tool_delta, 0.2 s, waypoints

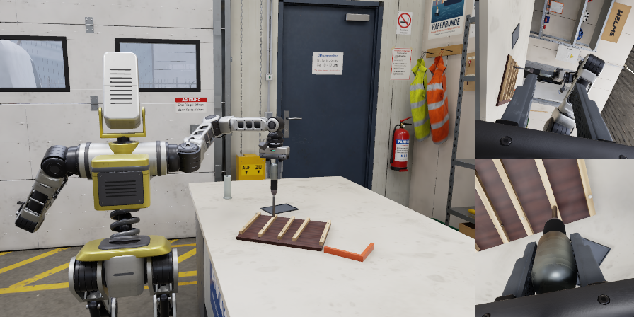R 150 341 1519, 0 100 0, -90 0 43, 35. L -539 330 1659, 98 0 19, 0 -100 0, 40. Base. Camera 1301, 0 17 98, 100 0 0

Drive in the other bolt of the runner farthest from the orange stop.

R500500495500500496490 L500500500500500500500
